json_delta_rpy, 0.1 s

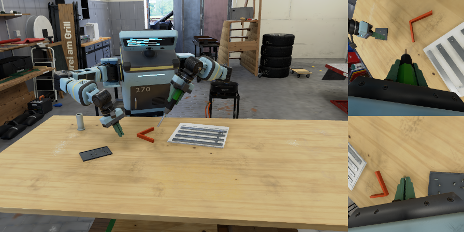R 540 -234 97, 3 36 -93, 44 -84 -31, 2. L 545 43 250, -5 -51 -86, -15 85 -50, 33. Base. Camera 1881 -287 681, -91 23 -35, 25 97 -2

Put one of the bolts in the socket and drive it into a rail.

{"right": {"position": {"x": 1.9, "y": 21.2, "z": -2.6}, "rotation": {"roll": 1.9, "pitch": -3.7, "yaw": 7.3}, "grip": 0.00}, "left": {"position": {"x": 3.0, "y": 0.1, "z": -5.4}, "rotation": {"roll": -0.9, "pitch": 0.1, "yaw": -0.1}, "grip": 0.00}}
